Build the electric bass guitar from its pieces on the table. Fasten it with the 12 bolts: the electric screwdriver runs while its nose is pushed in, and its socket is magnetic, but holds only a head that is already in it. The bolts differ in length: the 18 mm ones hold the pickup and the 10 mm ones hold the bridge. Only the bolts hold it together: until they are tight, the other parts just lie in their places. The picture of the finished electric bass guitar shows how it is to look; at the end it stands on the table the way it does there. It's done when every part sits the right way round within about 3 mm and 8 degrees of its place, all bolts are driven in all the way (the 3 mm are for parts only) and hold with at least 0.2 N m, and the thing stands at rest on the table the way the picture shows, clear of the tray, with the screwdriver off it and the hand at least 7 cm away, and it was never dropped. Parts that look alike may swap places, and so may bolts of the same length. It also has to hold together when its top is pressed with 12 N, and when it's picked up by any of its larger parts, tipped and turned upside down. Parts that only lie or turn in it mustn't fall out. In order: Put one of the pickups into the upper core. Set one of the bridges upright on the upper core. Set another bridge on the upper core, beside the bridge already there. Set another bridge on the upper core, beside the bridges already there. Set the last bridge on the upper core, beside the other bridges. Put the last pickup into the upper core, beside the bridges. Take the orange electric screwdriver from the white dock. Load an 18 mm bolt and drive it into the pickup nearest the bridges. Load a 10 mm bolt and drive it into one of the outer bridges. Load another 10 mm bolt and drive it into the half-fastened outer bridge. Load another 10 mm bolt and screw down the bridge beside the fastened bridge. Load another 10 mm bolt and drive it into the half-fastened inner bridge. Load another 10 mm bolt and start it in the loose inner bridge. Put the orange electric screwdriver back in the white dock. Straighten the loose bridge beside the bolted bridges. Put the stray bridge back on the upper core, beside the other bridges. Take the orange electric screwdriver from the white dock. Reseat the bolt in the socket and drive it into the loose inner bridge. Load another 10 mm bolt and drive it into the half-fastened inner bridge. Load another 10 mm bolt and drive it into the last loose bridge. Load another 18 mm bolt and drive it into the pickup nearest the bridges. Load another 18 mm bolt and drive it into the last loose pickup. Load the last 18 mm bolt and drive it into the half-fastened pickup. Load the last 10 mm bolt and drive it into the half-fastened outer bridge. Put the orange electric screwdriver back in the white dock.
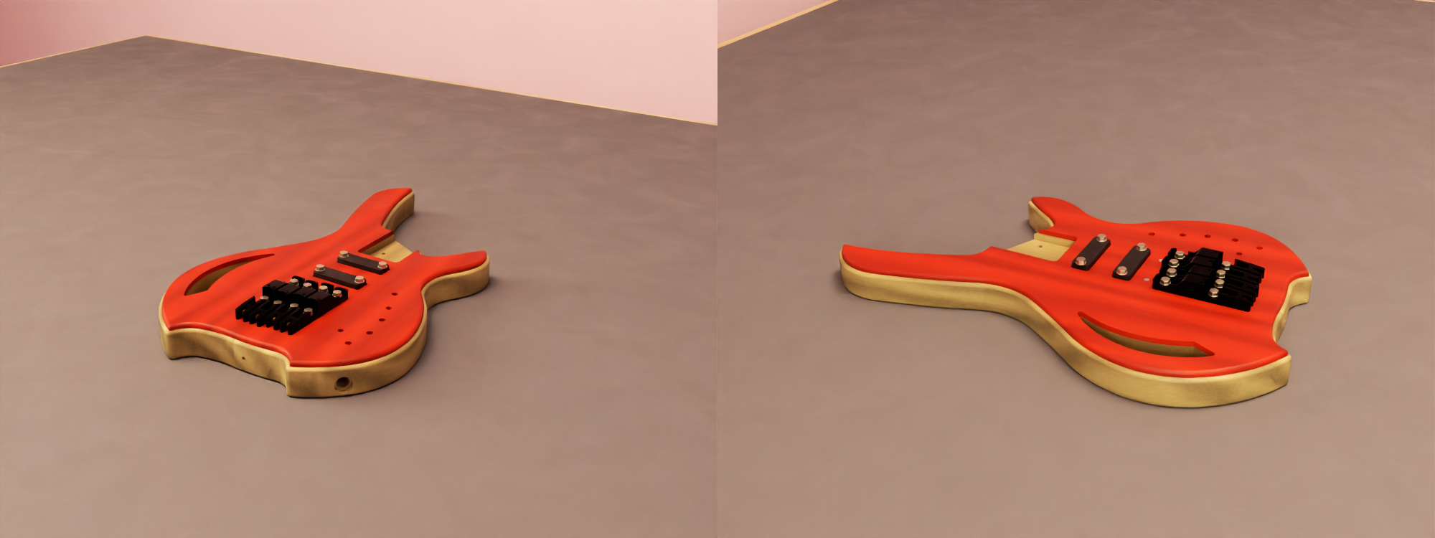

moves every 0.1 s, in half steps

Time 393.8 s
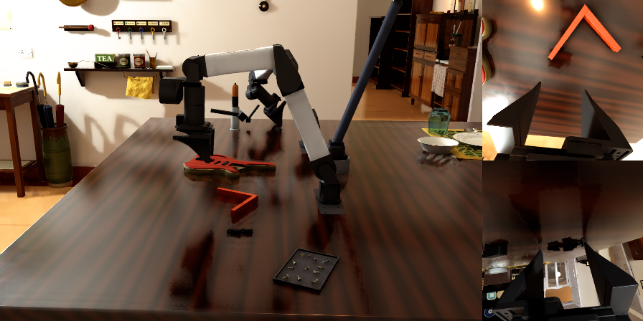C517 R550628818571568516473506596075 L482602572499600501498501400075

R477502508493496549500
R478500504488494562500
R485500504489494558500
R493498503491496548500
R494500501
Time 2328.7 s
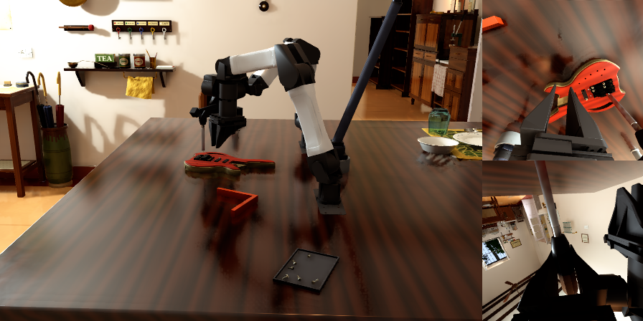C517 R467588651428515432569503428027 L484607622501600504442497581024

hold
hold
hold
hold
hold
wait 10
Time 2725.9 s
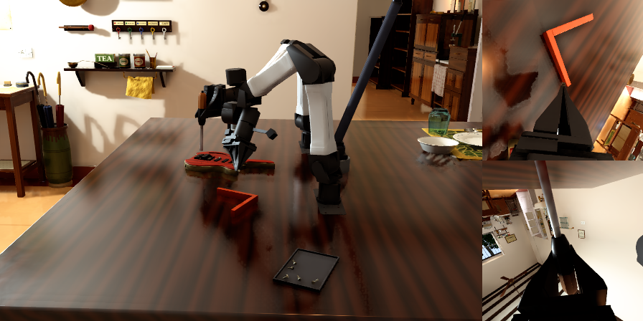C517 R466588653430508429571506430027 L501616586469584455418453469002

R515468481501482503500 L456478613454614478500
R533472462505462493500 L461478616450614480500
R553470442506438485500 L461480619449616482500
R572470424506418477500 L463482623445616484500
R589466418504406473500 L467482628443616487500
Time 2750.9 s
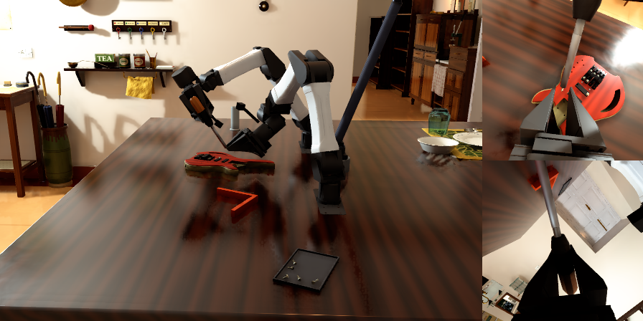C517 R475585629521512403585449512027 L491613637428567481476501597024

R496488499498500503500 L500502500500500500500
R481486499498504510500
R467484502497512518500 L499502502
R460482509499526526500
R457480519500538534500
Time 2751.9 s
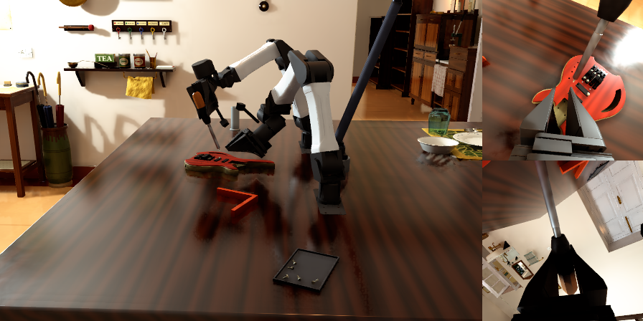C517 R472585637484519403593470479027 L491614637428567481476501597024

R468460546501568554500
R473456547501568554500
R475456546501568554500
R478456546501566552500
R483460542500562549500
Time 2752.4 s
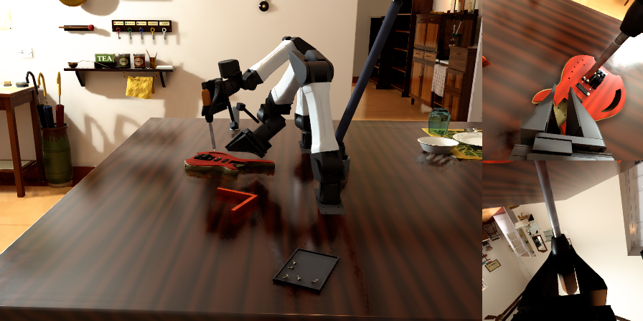C517 R473585644448516416584491446027 L491614637428567481476501597024

R488464535499552543500
R489472529498538535500
R487482523496526527500
R486490517496514519500
R486490513
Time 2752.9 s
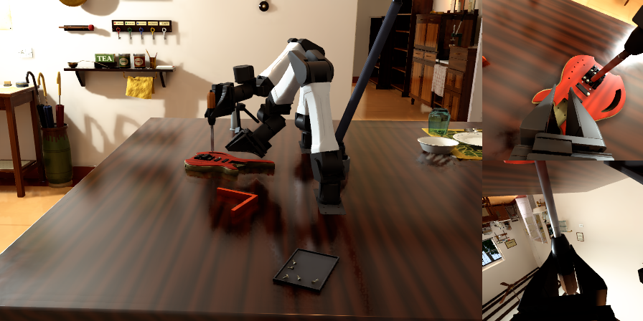C517 R474588649430512429571503430027 L491614637428567481476501597024

R487486508
hold
R490476500
hold
hold
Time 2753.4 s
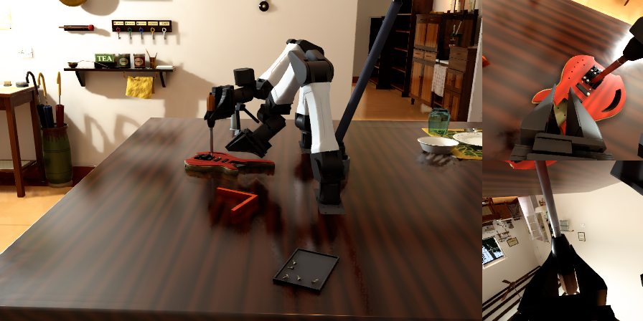C517 R474590650429512430570503429027 L491614637428567481476501597024

hold
hold
hold
hold
hold
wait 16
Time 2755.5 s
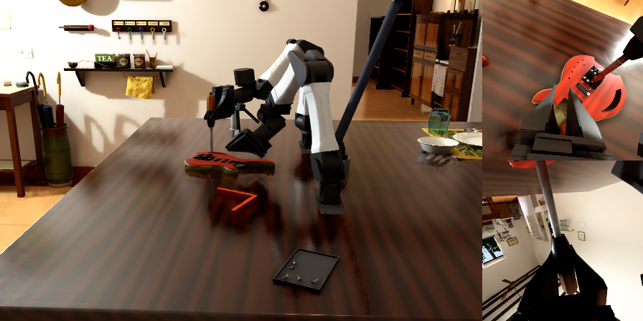C517 R473590650429511430570503429027 L491614637428567481476501597024

hold
hold
hold
hold
hold
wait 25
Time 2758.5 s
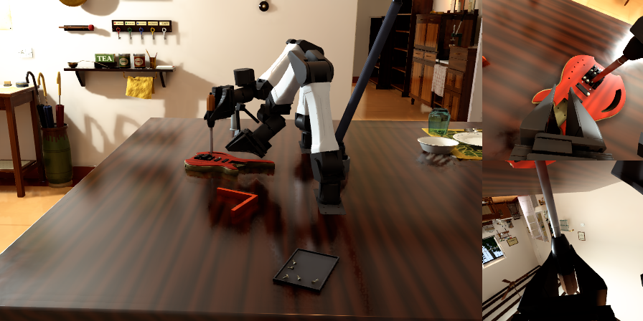C517 R473590650429511430570503429027 L491614637428567481476501597024

hold
hold
hold
hold
hold
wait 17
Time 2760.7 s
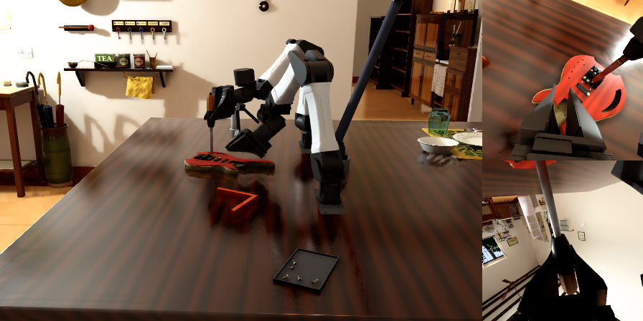C517 R473590650429511430570503429027 L491614637428567481476501597024

hold
hold
hold
hold
hold
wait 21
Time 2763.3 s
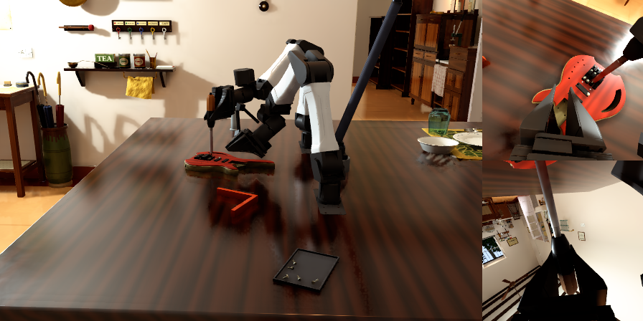C517 R473590650429511430570503429027 L491614637428567481476501597024

hold
hold
hold
hold
hold
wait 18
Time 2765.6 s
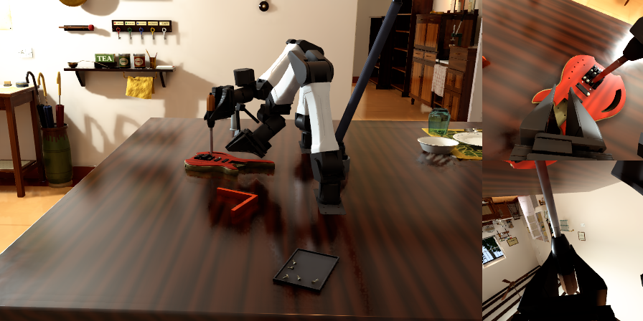C517 R473590650429511430570503429027 L491614637428567481476501597024

hold
hold
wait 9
L502498497501500498500
L507496483502498490500
L516490463506496477500
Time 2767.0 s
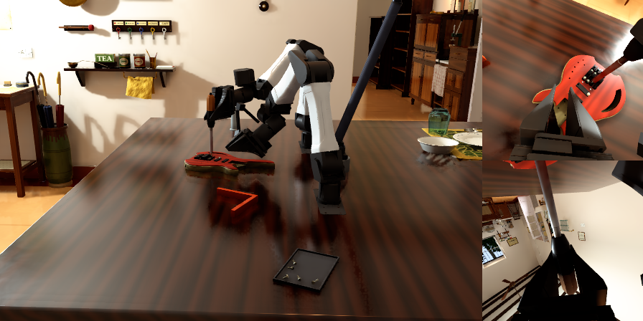C517 R473590650429511430570503429027 L491613636428567482476501597024

L529478437511492464500
L541468416516486448500
L553462406524482434500
L558462409531478420500
L548476431535474407500
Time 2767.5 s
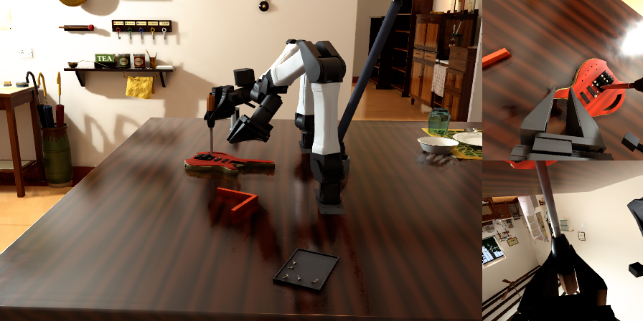C517 R473590650429511430570503429027 L494603622450586488465493594024

L530496457535472400500
R492470497 L500520490533470403500
L478538511529472413500
L466544520521478434500
L466540518515484454500
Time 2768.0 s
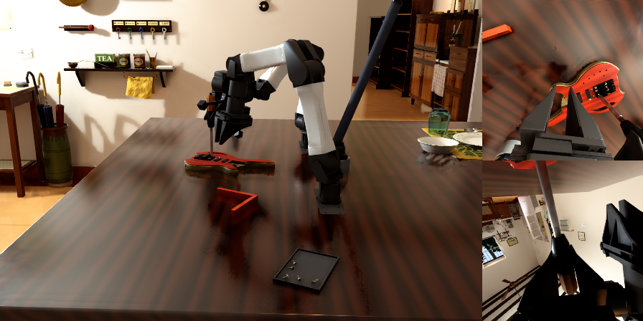C517 R473590650429511430570503429027 L486605621493600501444496583024

L482528509
hold
L507508500
hold
hold
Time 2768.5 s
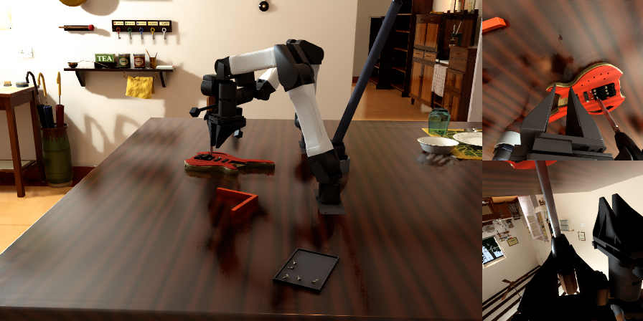C517 R473590650429511430570503429027 L484607621501600503441499581024

hold
hold
hold
hold
hold
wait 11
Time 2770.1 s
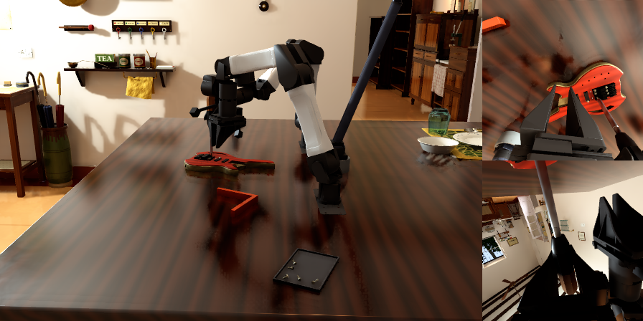C517 R473590650429511430570503429027 L484607621502600503441499581024

hold
hold
hold
hold
hold
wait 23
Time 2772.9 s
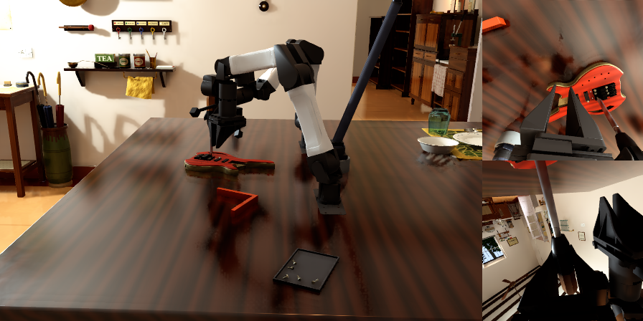C517 R473590650429511430570503429027 L484607621502600503441499581024

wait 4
R492472497
R492474497
R492476497
R491476499
R493478500
R494478498
R495480497
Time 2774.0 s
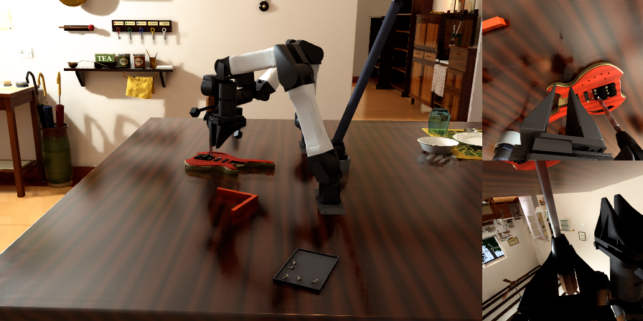C517 R473591651429511431570503429027 L484607621502600503441499581024

R495480494
R495480494
R495478494
R493478495
R493478495
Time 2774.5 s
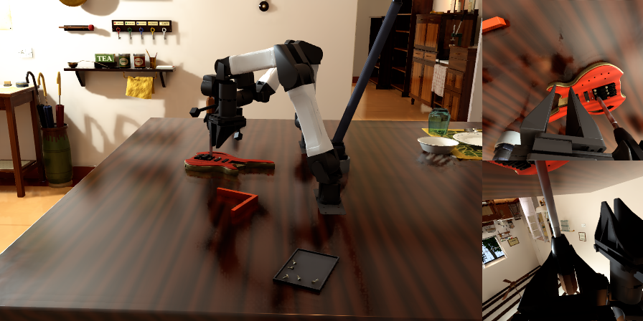C517 R473592651429512431570503429027 L484607621502600503441499581024

R493478495
R495478497
hold
hold
hold
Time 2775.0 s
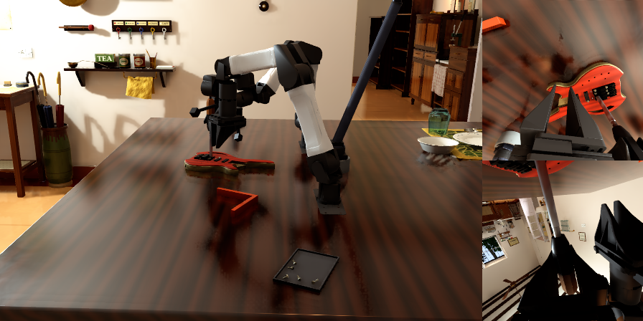C517 R473593651429511431570503429027 L484607621502600503441499581024

hold
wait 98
L500496500499504504500
L493480503493506524500
L491462503487510547500
L497444505479518576500
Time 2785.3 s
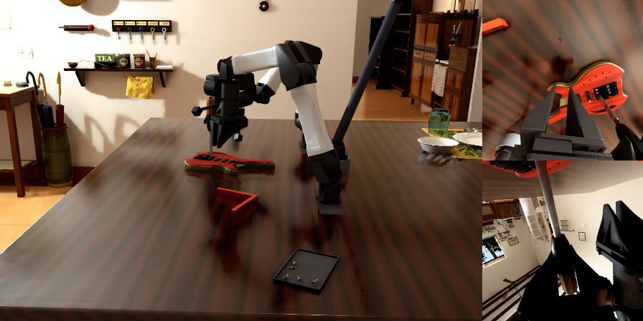C517 R473593651429511431570504429027 L485606622497600501444498583024

L502442511473522595500
L504462529469526605500
L497488554466528605500
L489522580465528593500
L486542587468526578500
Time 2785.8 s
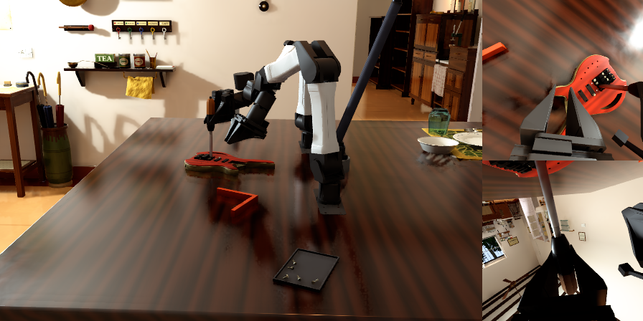C517 R473593651429511431570504429027 L493606627451586487467495594024

L488548577474520555500
L494540554481514535500
L494520533
hold
L495498507499502509500
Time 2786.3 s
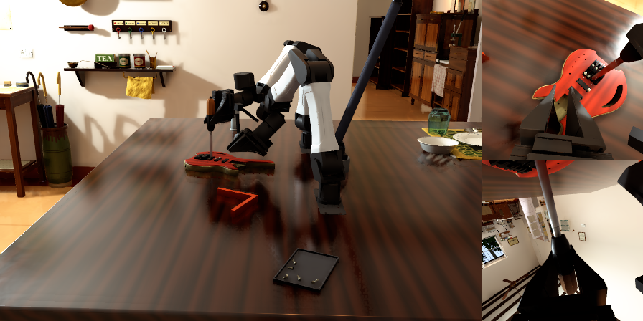C517 R473593651429511431570504429027 L493615637433572483477502597024

hold
hold
L496496502
hold
hold
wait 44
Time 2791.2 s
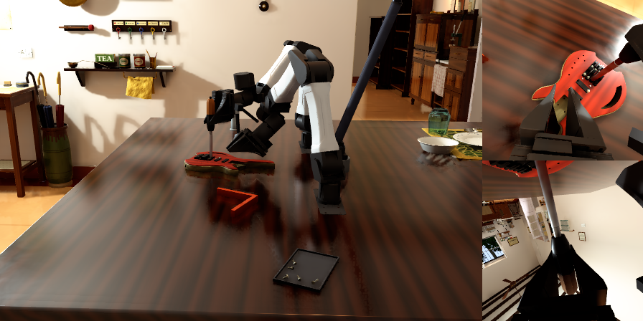C517 R473593651429511430570504429027 L492615637432571483477501597024

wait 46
R495476494496500509500
R496484495497500508500
R498498496498500503500
R502518501502500497500
R505538503504500491500
R512558508509502484500
R516570509512502479500
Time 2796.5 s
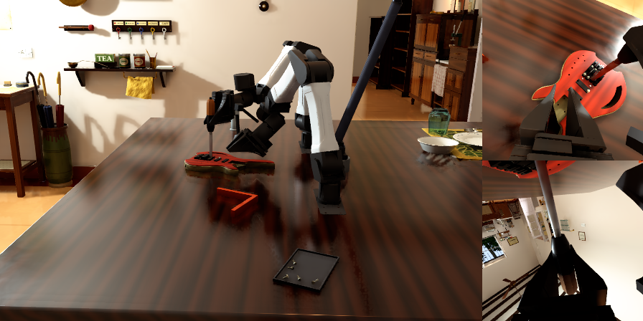C517 R474594650429511430570503429027 L492615637432571483477501597024

R519576511513502475500
R520580514515502471500
hold
R518576513
hold
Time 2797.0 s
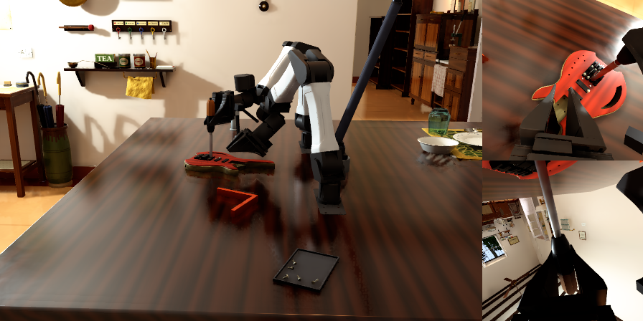C517 R474595651429511431570503429027 L492615637432571483477501597024

R516574511
R518574513515500474500
R516568511
R516556509513500477500
R513536506510500485500
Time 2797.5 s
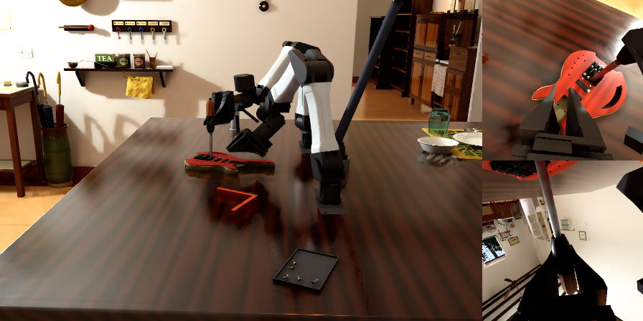C517 R473596651429512431570502429027 L492615637432571483477501597024

R505512503506500495500
R500492500503500499500
R496482499499500504500
R494476498498500506500
hold
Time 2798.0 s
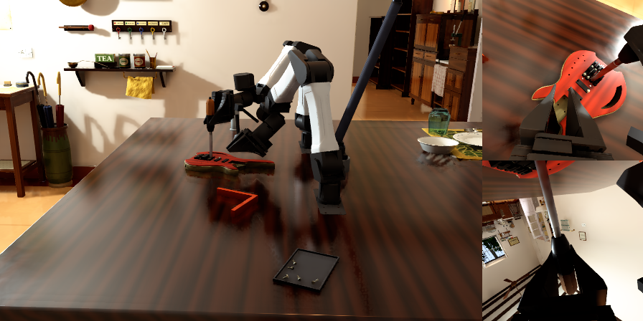C517 R473594651429511431570503429027 L492615637432571483477501597024

hold
hold
hold
hold
hold
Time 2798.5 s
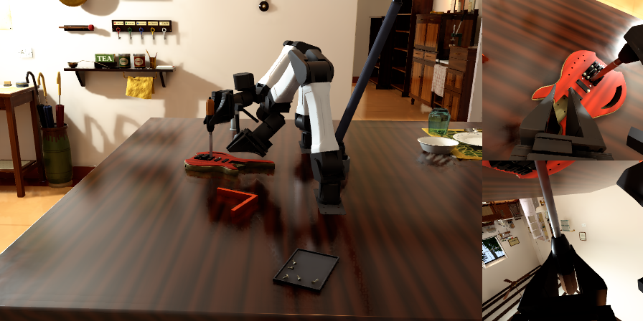C517 R473593651429511431570503429027 L492615637432571483477501597024

hold
hold
hold
hold
hold
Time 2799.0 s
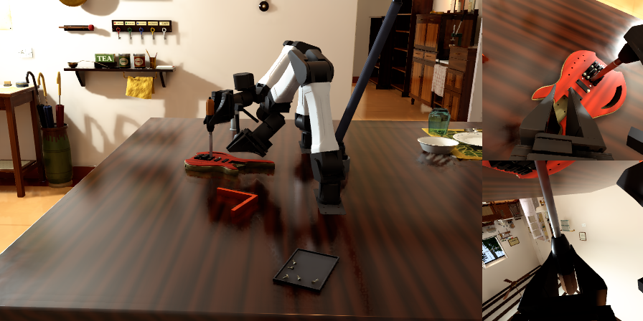C517 R473593651429511431570503429027 L492615637432571483477501597024

hold
hold
hold
hold
hold
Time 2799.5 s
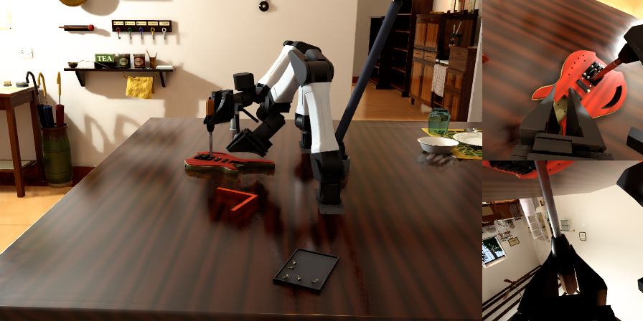C517 R473593651429511431570503429027 L492615637432571483477501597024

hold
hold
hold
hold
hold
